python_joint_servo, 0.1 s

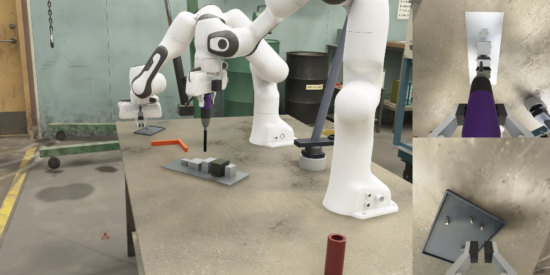R joints 2 40 -27 114 28 33 52, 596 -615 800, -3 -2 -100, 100 -9 -2, 8. L joints 39 -1 6 130 0 51 -3, 422 -6 1027, 0 0 -100, -75 -66 0, 37. Camera 793 1525 1346, -23 -93 -27, -97 23 1
right.servo_j([0.038, 0.690, -0.465, 1.998, 0.494, 0.578, 0.908])
right.gripper.move(0.008)
left.servo_j([0.681, -0.018, 0.109, 2.269, 0.002, 0.892, -0.054])
left.gripper.move(0.037)

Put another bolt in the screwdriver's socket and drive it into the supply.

right.servo_j([0.029, 0.703, -0.456, 1.990, 0.497, 0.573, 0.897])
right.gripper.move(0.009)
left.servo_j([0.709, 0.013, 0.142, 2.173, -0.002, 0.957, 0.006])
left.gripper.move(0.000)
